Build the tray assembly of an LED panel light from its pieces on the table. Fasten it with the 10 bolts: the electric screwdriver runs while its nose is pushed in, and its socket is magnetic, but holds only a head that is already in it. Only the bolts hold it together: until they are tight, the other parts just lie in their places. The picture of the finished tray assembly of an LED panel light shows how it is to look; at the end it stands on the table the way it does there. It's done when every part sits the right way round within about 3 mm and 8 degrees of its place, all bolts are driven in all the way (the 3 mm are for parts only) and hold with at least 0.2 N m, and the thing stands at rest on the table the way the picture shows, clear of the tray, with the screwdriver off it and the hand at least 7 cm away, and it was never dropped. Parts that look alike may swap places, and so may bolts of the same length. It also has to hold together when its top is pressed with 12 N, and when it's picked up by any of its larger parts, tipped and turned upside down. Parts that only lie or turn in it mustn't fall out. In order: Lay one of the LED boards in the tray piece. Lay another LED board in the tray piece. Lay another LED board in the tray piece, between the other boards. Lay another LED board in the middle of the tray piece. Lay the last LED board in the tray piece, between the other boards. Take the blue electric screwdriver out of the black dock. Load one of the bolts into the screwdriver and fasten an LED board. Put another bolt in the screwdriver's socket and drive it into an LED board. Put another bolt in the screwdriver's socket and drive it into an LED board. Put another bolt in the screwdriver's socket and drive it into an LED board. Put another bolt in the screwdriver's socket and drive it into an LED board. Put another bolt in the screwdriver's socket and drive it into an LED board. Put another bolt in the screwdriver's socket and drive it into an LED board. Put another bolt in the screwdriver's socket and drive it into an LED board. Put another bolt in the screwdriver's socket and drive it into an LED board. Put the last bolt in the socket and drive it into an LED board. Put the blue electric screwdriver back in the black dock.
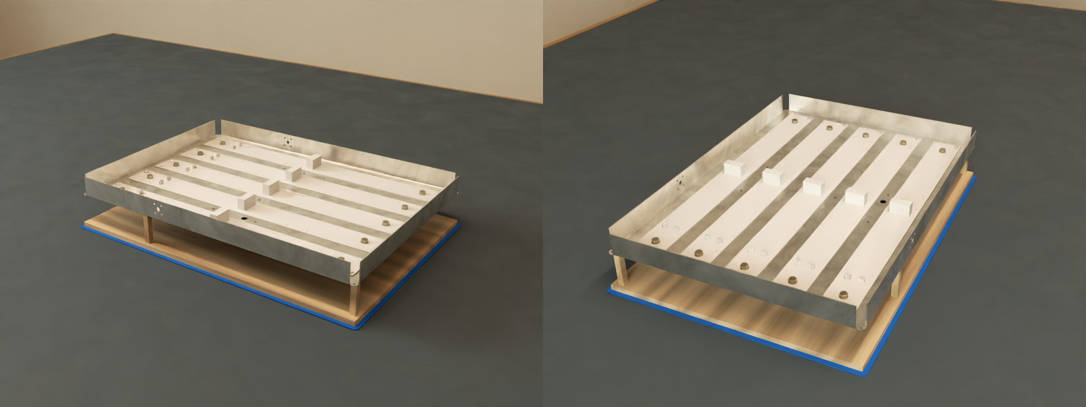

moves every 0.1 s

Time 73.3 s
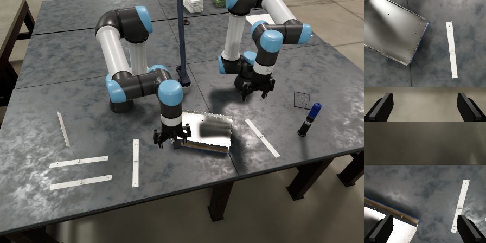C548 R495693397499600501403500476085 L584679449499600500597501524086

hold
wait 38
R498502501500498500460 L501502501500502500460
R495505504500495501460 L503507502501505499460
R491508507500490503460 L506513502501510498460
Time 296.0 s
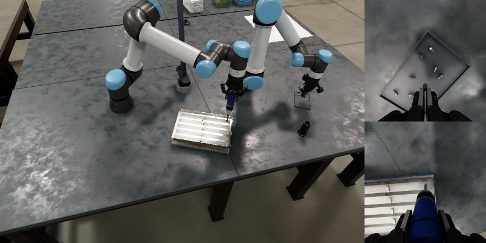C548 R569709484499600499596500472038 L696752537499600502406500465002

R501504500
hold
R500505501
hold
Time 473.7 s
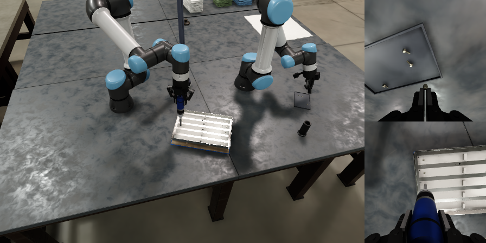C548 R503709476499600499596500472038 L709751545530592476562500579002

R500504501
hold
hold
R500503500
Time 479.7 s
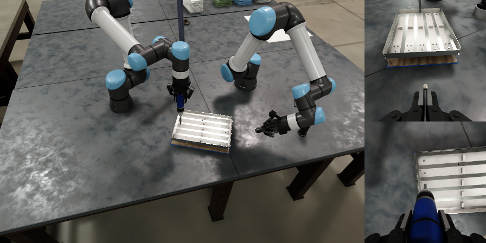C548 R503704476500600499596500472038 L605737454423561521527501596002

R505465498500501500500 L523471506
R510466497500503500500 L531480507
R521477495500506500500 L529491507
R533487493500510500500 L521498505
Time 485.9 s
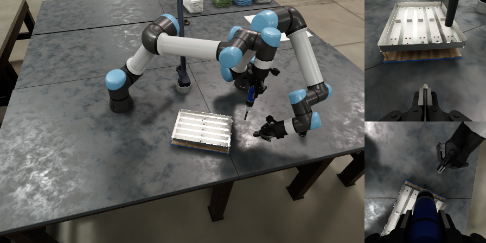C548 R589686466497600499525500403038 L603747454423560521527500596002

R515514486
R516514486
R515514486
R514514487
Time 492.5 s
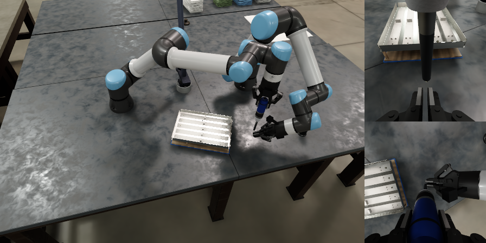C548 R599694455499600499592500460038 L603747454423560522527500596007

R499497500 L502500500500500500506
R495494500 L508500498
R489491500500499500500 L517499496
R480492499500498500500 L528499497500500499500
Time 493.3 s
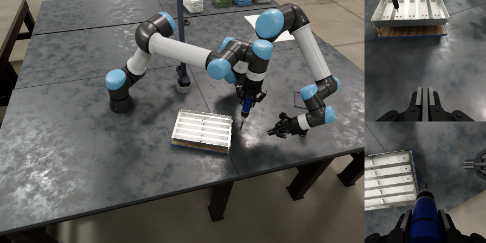C548 R581691455500600499594500466038 L623747457430569520527500596007

R453500499499496501500 L540499534497499483500
R463508499499496501500 L539499535497500482500
R474516500500497501500 L539498535497500482500
R486520500 L541498536497499481500
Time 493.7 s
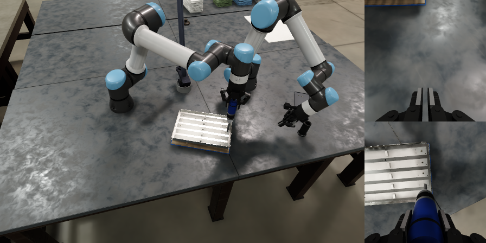C548 R563696455500600499596500472038 L643746474451586514525498597007

R495519500 L540498536497499481500
R499515500 L541498535497500482500
R501510500 L541498534497500482500
R501506500 L541498534497499482500
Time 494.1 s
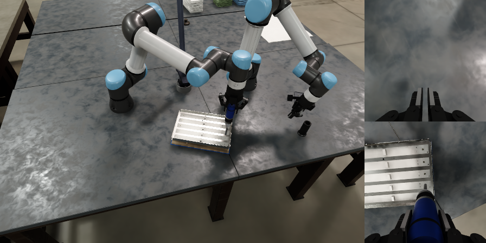C548 R563702454499600499596500472038 L659746487472595509523498597007

R500504500 L541498534497499481500
L541498534497499481500
L541497535496499482500
L542498535496499482500
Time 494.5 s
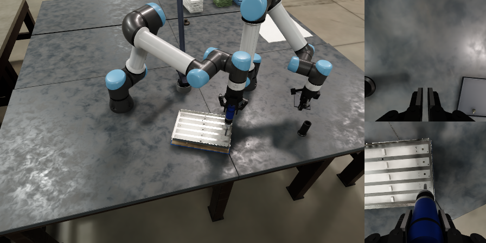C548 R563704454500600499596500472038 L679744504500600501520499598007

L541499534497499482500
L539498534497499482500
L537497533496498482500
L534499529497499484500
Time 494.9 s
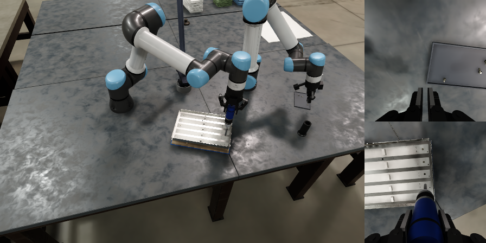C548 R563704454500600499596500472038 L696744518525597496518500598007

L529502524498499487500
L521510518498499490500
L514516512499499493500
L507516507
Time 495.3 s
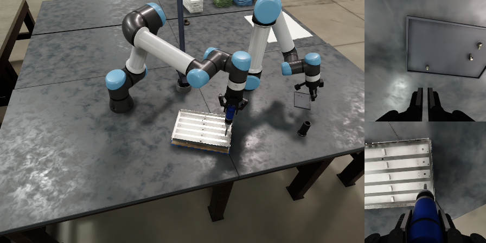C548 R563704454499600499596500472038 L705748525536593494517500599007

L501513503500500498500
L500509501
L500506500
L500503500
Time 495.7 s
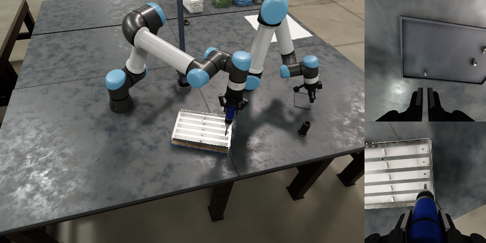C548 R563704454499600499596500472038 L705752525537593494517500599007

hold
hold
hold
hold
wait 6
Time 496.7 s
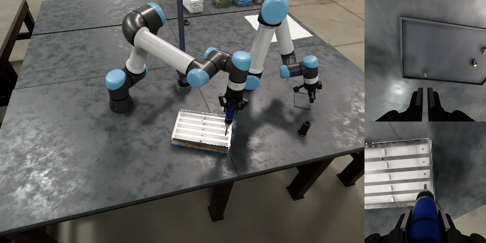C548 R563704454499600499596500472038 L705752525537593494517500599007

hold
hold
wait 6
R500500500 L500502500
R500502498 L500509500
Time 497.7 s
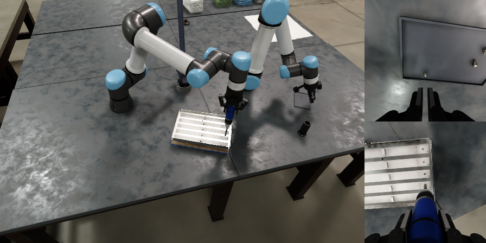C548 R563704454499600499596500472038 L705753525537593494517500599007

R500504496 L500514500
R500504496 L500513500
R500503498 L500509500
R500503500 L499506501
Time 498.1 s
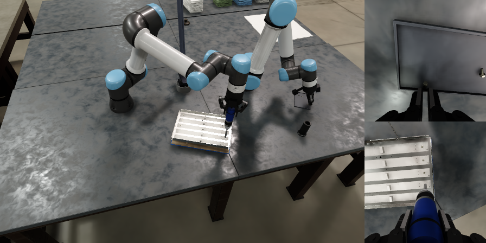C548 R563706453499600499596500472038 L705757525537593494517500599007

R500502500 L499505501
L499502500
hold
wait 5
R500499501
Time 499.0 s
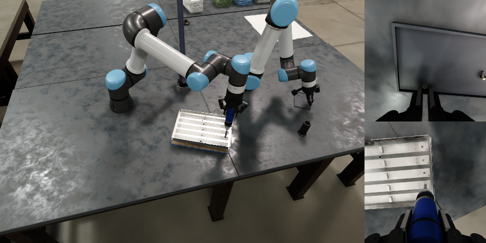C548 R563707453499600499596500472038 L705758525537593494517500599007

R500500500
R500500500
R499500500
hold
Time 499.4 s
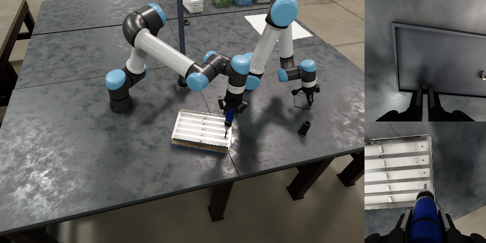C548 R563707453500600499596500472038 L705758525537593493517500599007

R499500500
R501500500
R502500499
R501500500
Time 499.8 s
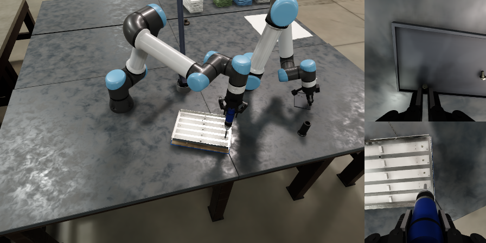C548 R563707453499600499596501472038 L705758525537593494517500599007

hold
R499499501
hold
hold
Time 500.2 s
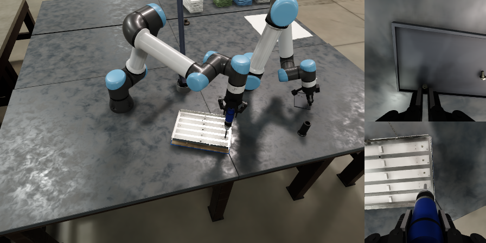C548 R563707453500600499596500472038 L705758525537593493517500599007

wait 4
R500500500
hold
R500499501
R500499502
hold
R499500500
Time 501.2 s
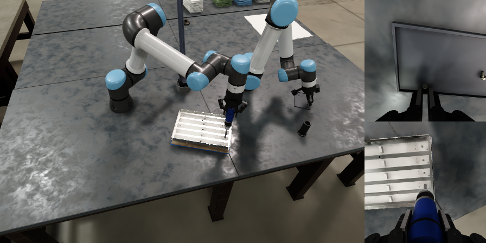C548 R563707453499600498596500472038 L705758525537593493517500599007

R499500499
R500499498
R501500498
R502500499
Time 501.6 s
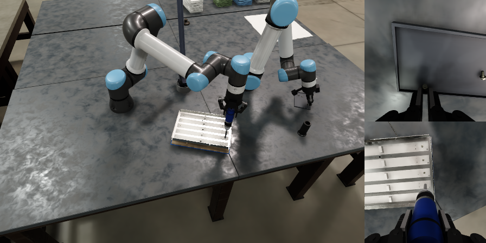C548 R563707453499600499596500472038 L705758525537593493517500599007

R502499501
R502499502
R500499503
hold
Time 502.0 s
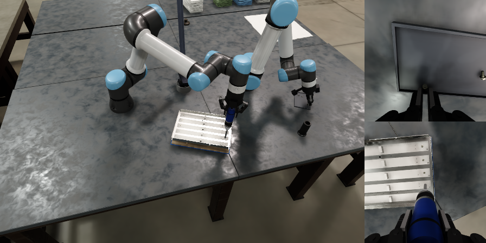C548 R563707453499600498596501472038 L705758525537593494517500599007

R499499500
hold
hold
R500499500
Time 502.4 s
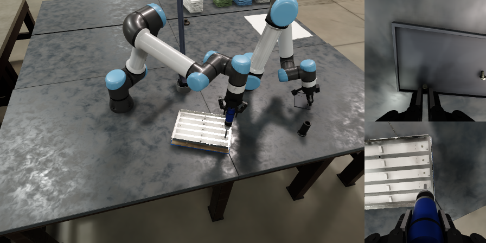C548 R563707453499600498596500472038 L705758525537593493517500599007

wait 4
R500500500
hold
hold
hold
R499499501
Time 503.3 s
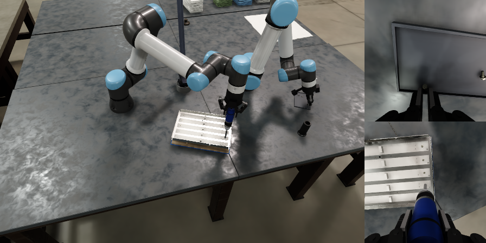C548 R563707453499600499596500472038 L705758525537593493517500599007

hold
R500500500
R501500498
hold
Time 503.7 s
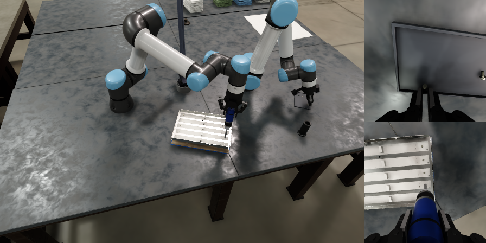C548 R563707453500600499596500472038 L705758525537593493517500599007

R501499500
R502499501
R501499502
R500499502
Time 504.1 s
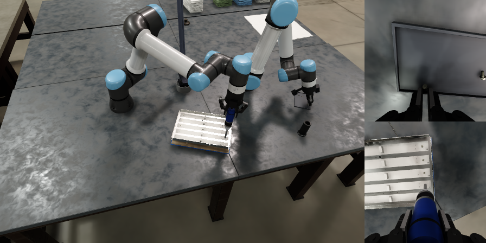C548 R563707453499600499596501472038 L705758525537593494517500599007

R499500502
R499500500
R500499499
hold
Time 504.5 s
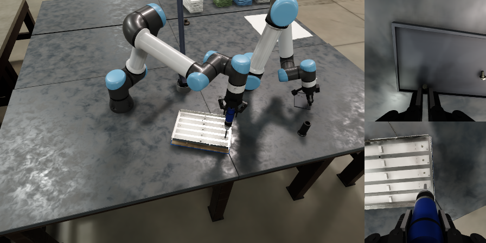C548 R563707453499600498596500472038 L705758525537593493517500599007

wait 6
R500500500
hold
R499500501
hold
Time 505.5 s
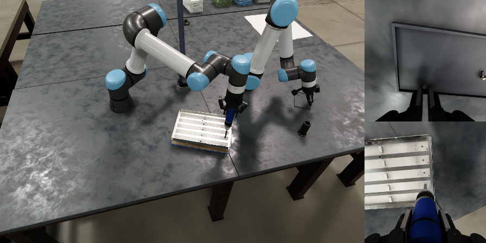C548 R563707453499600499596500472038 L705758525537593493517500599007

R498499502
R499499501
R499500498
R500500497
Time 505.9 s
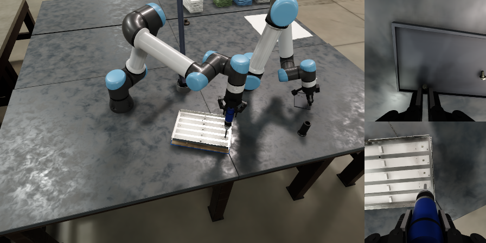C548 R562707453500600498596499472038 L705758525537593494517500599007

R502500498
R503499500
R503499501
R502499503
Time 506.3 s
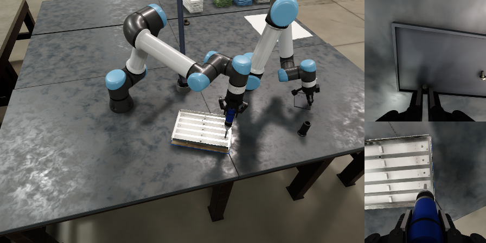C548 R563707453499600499596501472038 L705758525537593494517500599007

R500499503
R499499502
R498500500
R499500499
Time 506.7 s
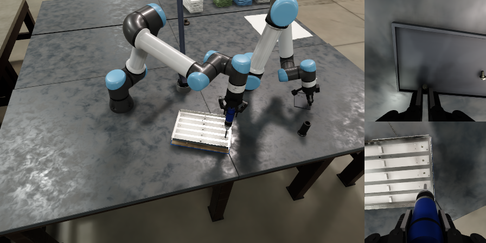C548 R563707454499600498596500472038 L705758525537593494517500599007

hold
hold
hold
hold
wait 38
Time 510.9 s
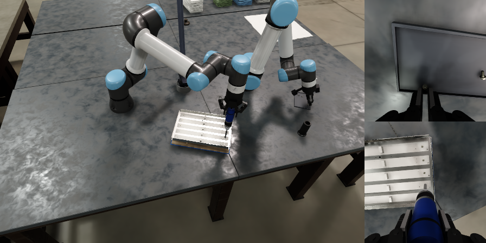C548 R563707453499600499596500472038 L705758525537593493517500599007

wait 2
R500499500
R500499499
hold
R500499499
hold
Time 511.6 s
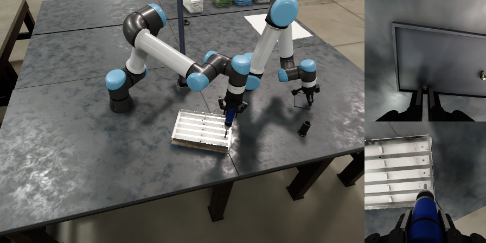C548 R563707453499600499596500472038 L705758525537593493517500599007

hold
R501500502
hold
R500499501
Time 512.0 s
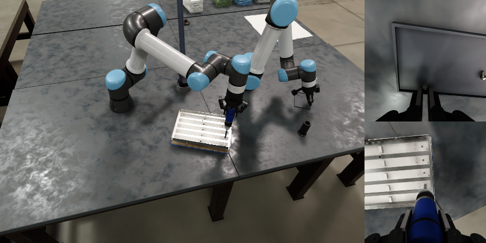C548 R563707453499600498596501472038 L705758525537593494517500599007

hold
hold
R500499500
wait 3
R500500500
R500501500
R500502500
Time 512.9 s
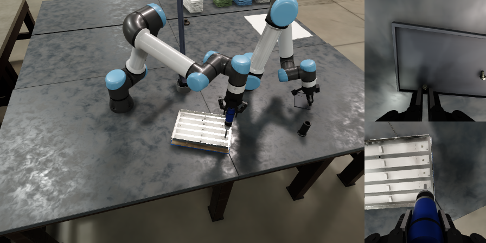C548 R563707453499600499596500472038 L705758525537593493517500599007

R500503500
R501503500
hold
hold
